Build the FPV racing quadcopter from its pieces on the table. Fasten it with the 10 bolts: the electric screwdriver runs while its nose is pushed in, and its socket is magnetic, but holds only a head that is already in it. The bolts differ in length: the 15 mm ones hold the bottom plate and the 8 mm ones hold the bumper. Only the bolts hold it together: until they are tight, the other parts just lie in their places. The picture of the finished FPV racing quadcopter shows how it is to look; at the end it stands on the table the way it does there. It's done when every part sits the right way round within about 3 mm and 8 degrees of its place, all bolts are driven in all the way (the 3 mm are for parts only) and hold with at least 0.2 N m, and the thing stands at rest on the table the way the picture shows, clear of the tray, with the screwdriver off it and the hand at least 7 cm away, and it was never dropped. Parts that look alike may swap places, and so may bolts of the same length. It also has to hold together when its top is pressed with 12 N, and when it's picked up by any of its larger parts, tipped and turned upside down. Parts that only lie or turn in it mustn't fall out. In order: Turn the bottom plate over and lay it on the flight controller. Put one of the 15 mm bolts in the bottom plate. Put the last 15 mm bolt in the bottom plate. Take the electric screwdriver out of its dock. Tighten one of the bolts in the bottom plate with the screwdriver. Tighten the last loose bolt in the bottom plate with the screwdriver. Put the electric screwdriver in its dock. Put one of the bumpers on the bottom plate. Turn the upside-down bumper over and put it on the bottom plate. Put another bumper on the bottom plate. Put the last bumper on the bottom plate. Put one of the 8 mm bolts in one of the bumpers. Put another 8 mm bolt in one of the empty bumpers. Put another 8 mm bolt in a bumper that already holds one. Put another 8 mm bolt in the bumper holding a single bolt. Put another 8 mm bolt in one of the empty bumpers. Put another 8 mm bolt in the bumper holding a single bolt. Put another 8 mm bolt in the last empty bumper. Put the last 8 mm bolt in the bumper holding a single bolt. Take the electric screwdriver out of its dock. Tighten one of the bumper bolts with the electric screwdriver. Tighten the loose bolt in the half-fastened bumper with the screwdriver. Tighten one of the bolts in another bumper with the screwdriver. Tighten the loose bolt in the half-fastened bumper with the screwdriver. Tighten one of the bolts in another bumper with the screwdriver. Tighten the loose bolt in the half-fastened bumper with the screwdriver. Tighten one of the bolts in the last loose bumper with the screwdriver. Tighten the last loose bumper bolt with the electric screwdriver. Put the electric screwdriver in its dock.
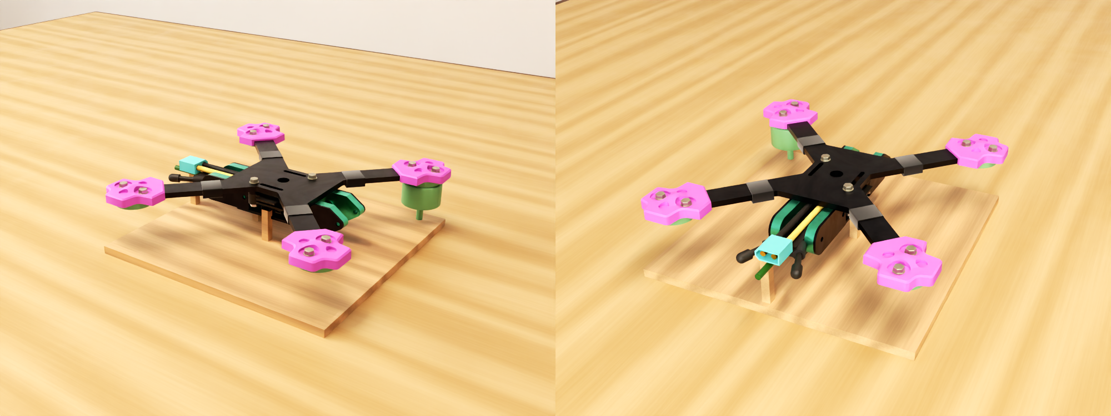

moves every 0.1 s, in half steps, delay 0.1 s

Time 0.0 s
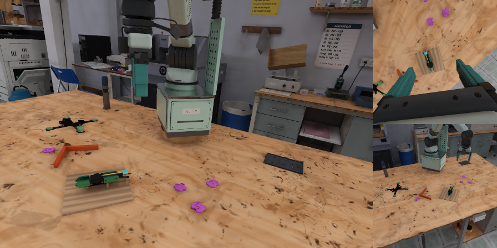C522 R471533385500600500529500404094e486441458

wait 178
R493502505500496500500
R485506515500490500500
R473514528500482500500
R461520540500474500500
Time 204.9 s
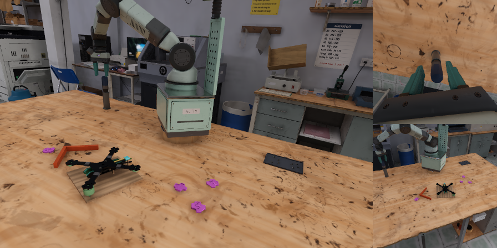C522 R375562571499600500400499503050e420467513

R492520398500474500500
R492524398500474500500
R492524400500476500508
R493524395500474500500
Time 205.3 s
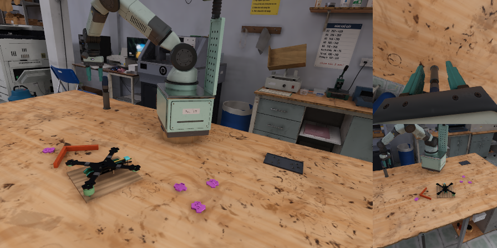C522 R374566550499600500401499485050e423464501

R494522397500474500500
R494524399500476500500
R494528397500476500500
R494530399500474500500
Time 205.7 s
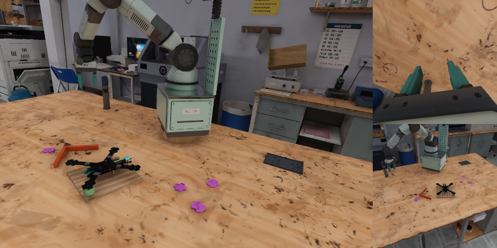C522 R373571531499600500405499470058e425463493

R492532398500474500500
R492532402500476498500
R490530402500476500500
R489532396500474500500e503520446
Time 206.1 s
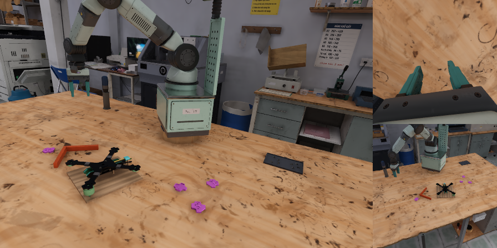C522 R371578508500600500413500451058e426465481

R489534394500474500500
R491536396500474500500
R493536395498474500500
R494536399498476500500
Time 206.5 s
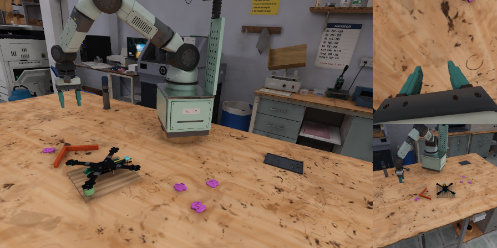C522 R369585486500600500424500435058e427470470

R493536404500476500500
R493538404500476500500
R493540404500476500500
R492540408500476502500
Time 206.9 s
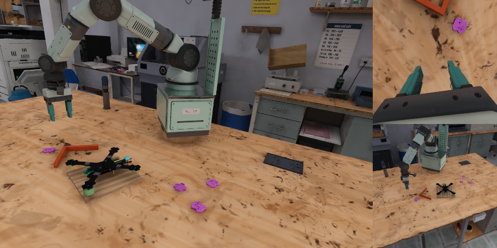C522 R368593466500600500436500423058e427478461

R491544404500476500500
R489542415498480500500
R491540422498482500500
R494530442500486502500
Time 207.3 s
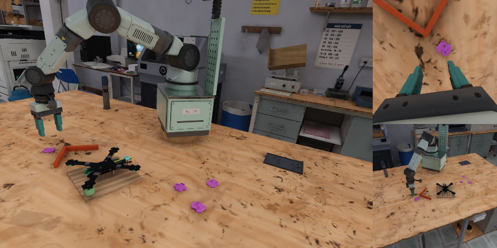C522 R366602448500600500448500414058e427488454

R498522458500490500500
R498510480500494500500
hold
hold
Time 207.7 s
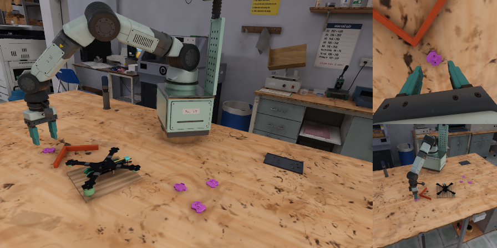C522 R366605443500600500453500412058e427492451

hold
R500500500
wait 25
R500500500500500500494
R500504500
R500512502500502500500
R502526502500504500500
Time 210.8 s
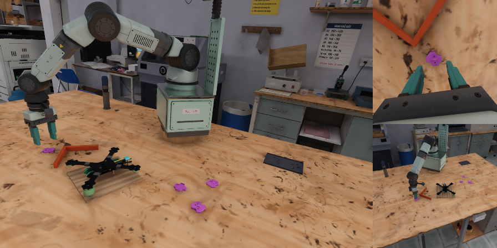C522 R366605443500600500453500412052e427492451

R502538502500506500500
R502538500498506500500
R502532500
R500522500
